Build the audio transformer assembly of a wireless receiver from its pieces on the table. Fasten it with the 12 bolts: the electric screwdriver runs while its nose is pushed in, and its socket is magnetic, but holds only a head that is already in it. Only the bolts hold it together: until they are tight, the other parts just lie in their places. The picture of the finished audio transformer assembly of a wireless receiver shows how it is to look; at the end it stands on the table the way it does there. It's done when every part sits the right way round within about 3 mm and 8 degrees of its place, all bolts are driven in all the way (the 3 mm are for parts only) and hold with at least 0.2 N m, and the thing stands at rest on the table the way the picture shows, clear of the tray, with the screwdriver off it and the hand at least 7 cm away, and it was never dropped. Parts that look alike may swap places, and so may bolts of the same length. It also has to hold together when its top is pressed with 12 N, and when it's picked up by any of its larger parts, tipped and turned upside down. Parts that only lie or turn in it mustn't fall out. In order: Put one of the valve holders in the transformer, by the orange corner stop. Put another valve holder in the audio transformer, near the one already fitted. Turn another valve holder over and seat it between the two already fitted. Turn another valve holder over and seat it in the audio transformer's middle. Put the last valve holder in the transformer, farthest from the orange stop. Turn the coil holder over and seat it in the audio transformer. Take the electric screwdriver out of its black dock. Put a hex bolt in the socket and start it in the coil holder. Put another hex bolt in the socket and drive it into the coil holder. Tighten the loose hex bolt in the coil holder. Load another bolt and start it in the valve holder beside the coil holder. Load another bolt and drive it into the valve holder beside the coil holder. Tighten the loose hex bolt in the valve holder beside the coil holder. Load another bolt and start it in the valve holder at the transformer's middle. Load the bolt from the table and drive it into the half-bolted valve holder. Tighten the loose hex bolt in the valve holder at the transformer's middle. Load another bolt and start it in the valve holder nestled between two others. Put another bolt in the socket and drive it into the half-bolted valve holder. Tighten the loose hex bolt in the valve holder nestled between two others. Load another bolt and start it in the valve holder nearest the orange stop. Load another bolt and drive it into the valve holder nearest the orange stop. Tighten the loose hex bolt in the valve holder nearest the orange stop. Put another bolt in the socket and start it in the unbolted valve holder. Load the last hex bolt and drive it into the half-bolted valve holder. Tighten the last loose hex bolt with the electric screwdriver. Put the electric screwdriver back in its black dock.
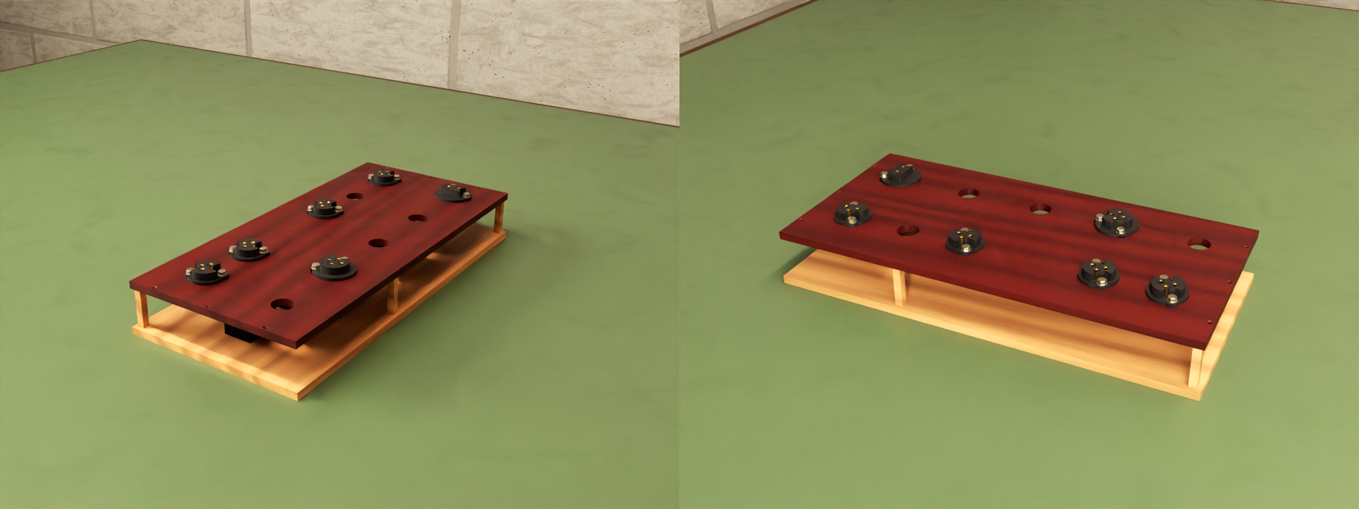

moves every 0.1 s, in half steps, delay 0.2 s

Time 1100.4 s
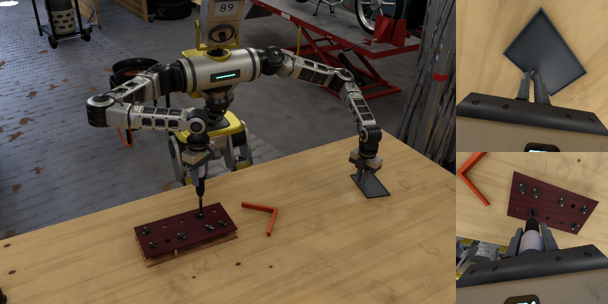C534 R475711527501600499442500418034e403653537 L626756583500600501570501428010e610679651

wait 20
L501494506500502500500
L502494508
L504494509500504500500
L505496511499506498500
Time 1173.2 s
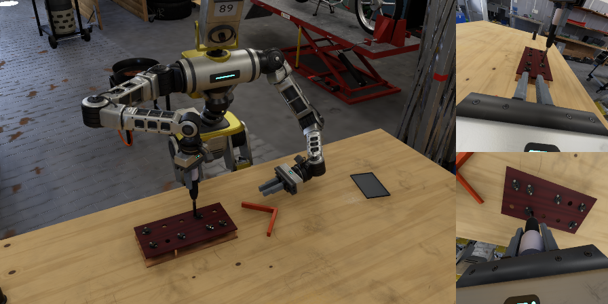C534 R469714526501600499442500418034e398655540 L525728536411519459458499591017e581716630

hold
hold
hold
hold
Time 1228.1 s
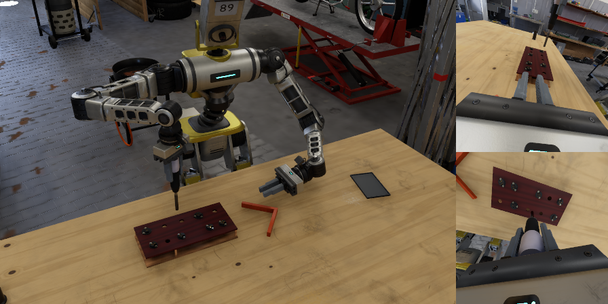C534 R455699517501600500442500418034e389653547 L525729535411519459458499591017e581715630

hold
hold
hold
hold
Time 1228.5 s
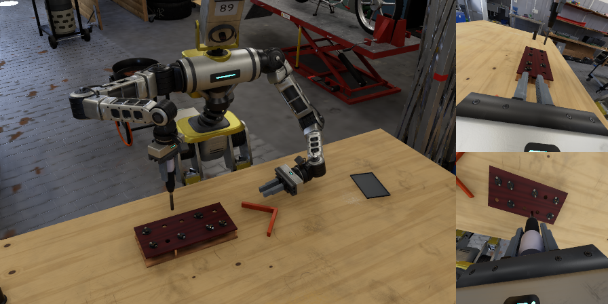C534 R453698516501600499442500418034e387653548 L525729535411519459458499591017e581715630

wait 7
R500494504 L500496504 B499500504
R506494504500498500500 L506496508500498500500 B496500513
R519494502500494500500 L516494514500494500500 B492500525
R530490507497492499500 L526490525497492499500 B487501537
R536480518495490498500 L530484538495490498500 B482501547
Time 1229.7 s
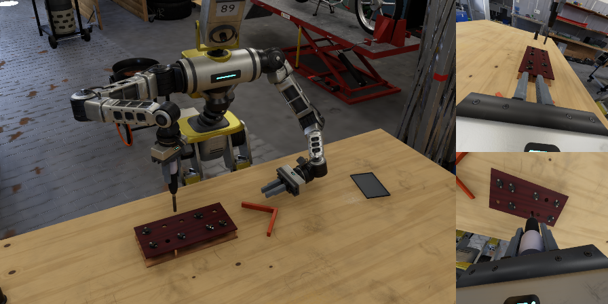C534 R457700513501600501445501417034e389652547 L529730535412519456455498589017e581715632

R534482514495490498500 L529484535496490497500 B479500555
R535482516497492499500 L524486530497492499500 B478500560
R534484514498494501500e528492488 L522490525498494501500 B477499566
R530486512498494501500 L521492523498494501500 B476498571
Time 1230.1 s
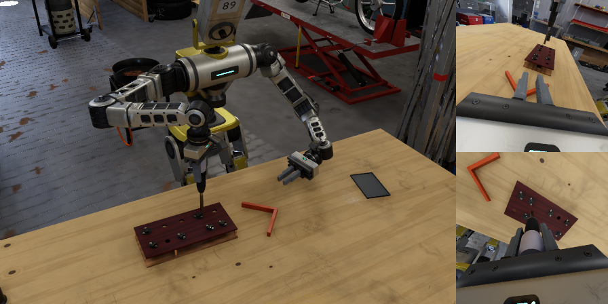C534 R479699518502600500464500407034e406652536 L545729555424520438437499577017e580714658

R524488508497494499500 L519494520498494501500 B476498575
R515494499499496498500 L509494509 B476497578
R511494499 L503494505500498500500 B476496579
R508490503500498500500 B475497578
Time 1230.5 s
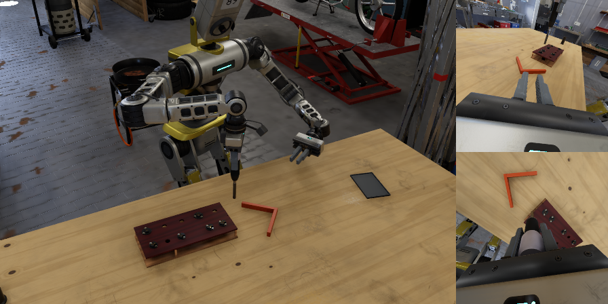C534 R506699533501600499490499401034e430651531 L560729585443519420418500558017e568714693

R501490502 L501494502 B475498576
R496492500500500500500 L499494498 B477498573
R491492496500502500500 L496494493500502500500 B479498567
R487492491500504500500 L495494485500504500500 B480498561
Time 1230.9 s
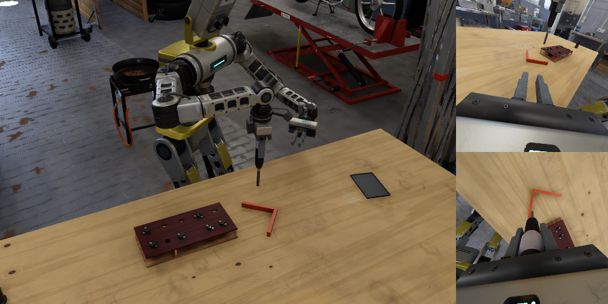C534 R525699550501600500515500401034e453651530 L564729615464519409407500536017e547715722

R482492487500506500500 L495494480500504500500 B482499553
R477494485500506500500 L491496478500506500500 B485499545
R475494481500506500500 L491496473500508500500 B489500535
R473494478500508500500 L494496470500508500500 B492500525
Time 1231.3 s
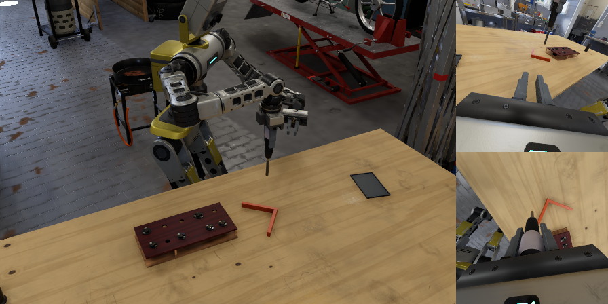C534 R533698564501600500529499404034e466651533 L562729633478519404402500522017e527715737

R471494474500510500500 L492496466501508502500 B496500514
R467496474500510500500 L489496465500510500500 B498500503
R466496472500510500500 L490496462500510500500 B497500492
R465494475501510502500 L488496463500510500500 B494500481
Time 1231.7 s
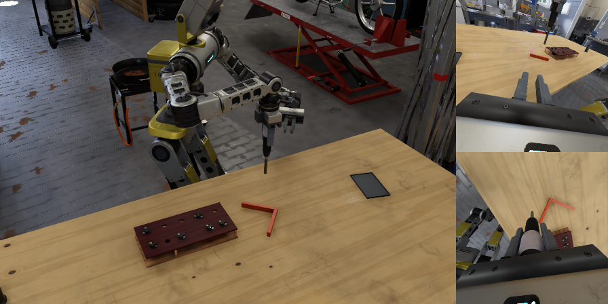C534 R531698566502600500530499405034e466652534 L560729635479519404402499521017e520715738

R463494476500510500500 L487496464500510500500 B490500470
R461496477500510500500 L484496463500510500500 B486501460
R462496479500510500500 L483496466500510500500 B482501451
R464494482500508500500 L485496470500508500500 B479501443
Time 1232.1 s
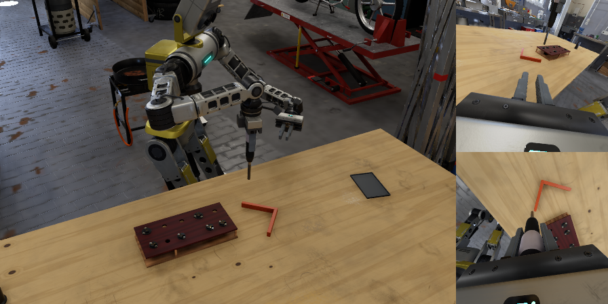C534 R516698557501600500517500402034e448653533 L553729622467519408406499534017e524716728

R465494484500508500500 L484498472500506500500 B477501435
R469496487500508500500 L483496475499506498500 B475502429
R474496493500506500500 L484498481502506499500 B474502425
R479496497500504500500 L487498487500506500500 B473502423
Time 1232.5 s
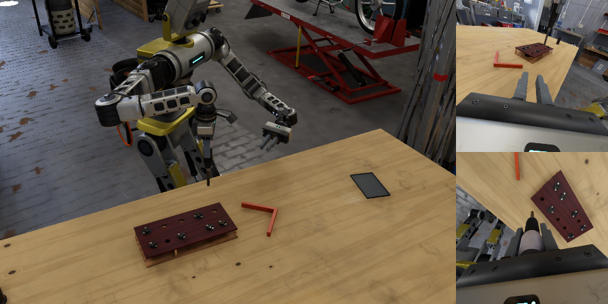C534 R475698547501600500490500400034e409655540 L529729600444519420418499557017e527716711

R484496499 L491498491 B473502422
R491496500500502500500 L495498494500502500500 B473502422
L499498498 B474502424
R504496500 L504498503500498500500 B475502428
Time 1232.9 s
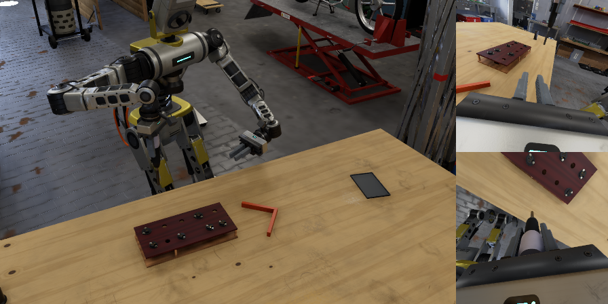C534 R432698549501600499465500406034e366656561 L498729586424519438436499577017e524715693

R511496499500498500500 L510498506 B477501434
R519496497501496502500 L515500508500496500500 B479501440
R525498496501494502500 L518500509500494500500 B482501448
R530498496500494500500 L523498511500494500500 B485501457
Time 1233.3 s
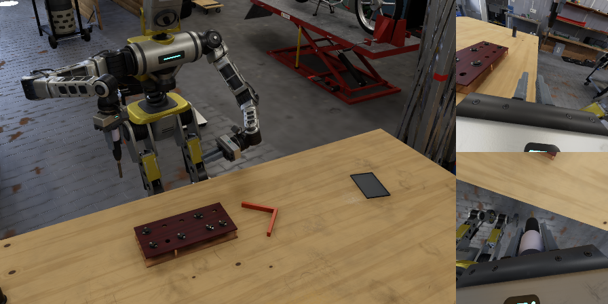C534 R400698560501600499446500416034e336655586 L472728583413519455454499589017e519715681

R533498495500492500500 L530498512500492500500 B489500467
R538498490500492500500 L533500512500492500500 B492500478
R541498488500490500500 L534502514500492500500 B496500489
R540496491498490501500e528488475 L534498514500490500500 B500500494
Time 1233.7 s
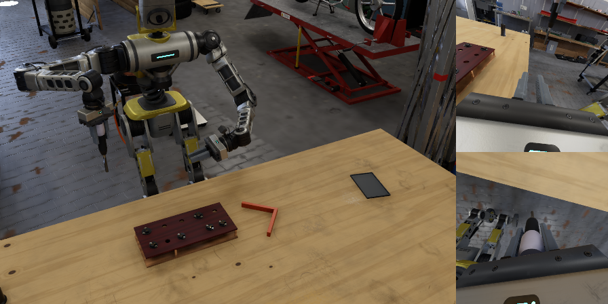C534 R388698567501600499440500420034e324655600 L461728585410519460460499591017e517715678

R529496495 L525498510 B504500489
R504496498 L504500500 B507500479
R479498504501504497500 L482498491500504500500 B510500468
R467498510501508497500 L470500490500508500500 B513499458
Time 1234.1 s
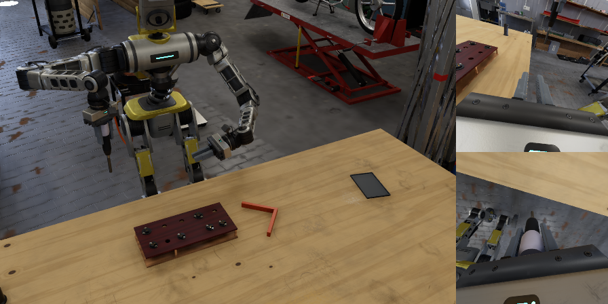C534 R392698566500600499442499419034e327653598 L464728586411519459458499591017e520716681

R463498512500510500500 L466498490500510500500 B515499448
R466498513501508502500 L469500491500510500500 B518499440
R470498515500508500500 L470498495500508500500 B520499434
R476498514500506500500 L476500496500506500500 B522498429
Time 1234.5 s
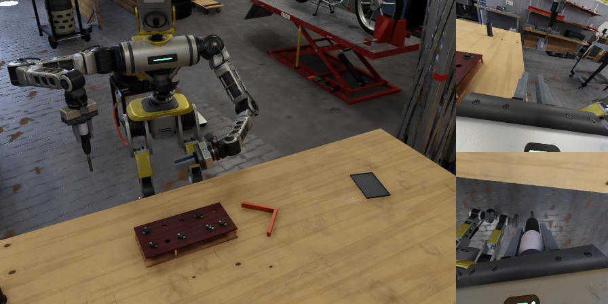C534 R371698569501600499427500431034e315654610 L446728574405519477476499597017e518716660

R479498513500506500500 L479500499500506500500 B523498424
R484498513 L482500500 B524498422
R489498510500504500500 L487500502500502500500 B524499421
R496498506 L494500501500502500500 B524499421
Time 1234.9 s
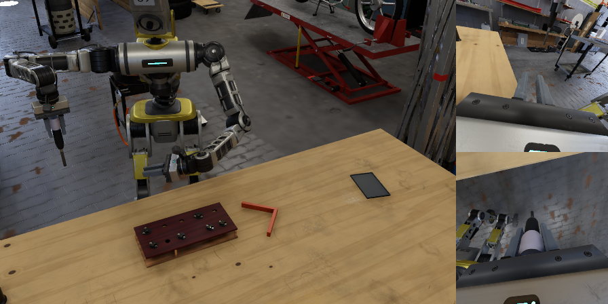C534 R344698578501600498412500453034e301655631 L418728562402519503503499600017e508716628

R499498503 B523498423
R501498497 L502500499 B522498427
R504498494500498500500 L508498498500498500500 B521498432
R510496488500496500500 L515498495500496500500 B519499438
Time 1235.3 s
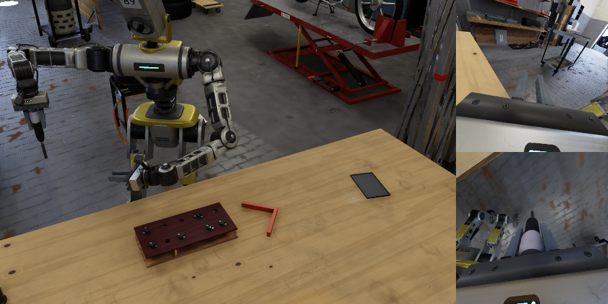C534 R323698590500600498403500476034e295656654 L391729557406519527528499596017e494716599

R512498483501494502500 L519500493500494500500 B517499446
R513498478500494500500 L521500492500492500500 B514500454
R513498473500494500500 L523500488500492500500 B511500463
R516496470500492500500 L527500487500492500500 B508500474
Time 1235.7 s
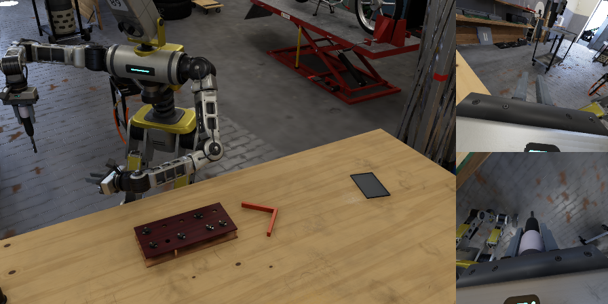C534 R312698599500600499400499491034e293655667 L374728556411519541541499591017e481716579

R517498467500490500500 L530500485500492500500 B504500485
R518498464500490500500 L532500484500492500500 B502500496
R520496463500490500500 L534498483500490500500 B502500506
R520496461500490500500 L534500483500490500500 B506500517
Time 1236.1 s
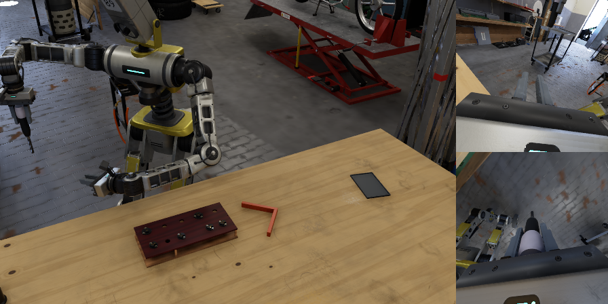C534 R310698597500600499400500492034e293654668 L372729554411519542542499591017e479716572

R520498461500490500500 L535500485500490500500 B510500528
R521500462500490500500 L535500485500490500500 B513500538
R523500466500492500500 L534500487500490500500 B516501547
R522498469498492501500 L533500490500492500500 B519501555
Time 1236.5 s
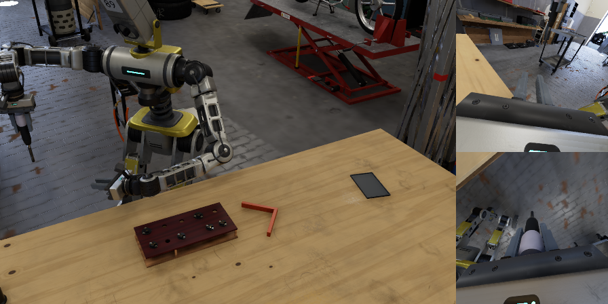C534 R317698579500600499402500478034e291653650 L384728545406520529529499596017e489716575

R521498471498492501500e509488469 L530500492501492502500 B521501562
R520498477500492500500 L526500494501494502500 B523501569
R521496483500494500500 L523500497500494500500 B525502574
R520498486500496500500 L520502499 B526502577
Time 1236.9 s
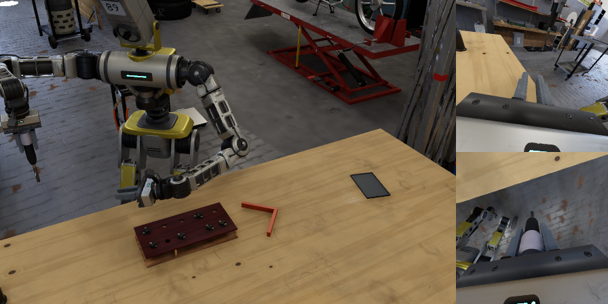C534 R335698548500600499410500456034e293651614 L408728531402519506505499600017e504715583

R515498490500496500500 L516500501498496501500 B526502578
R509498496 L510498502 B526502579
R504498498 L504500503500498500500 B526502578
L500500500 B526502576
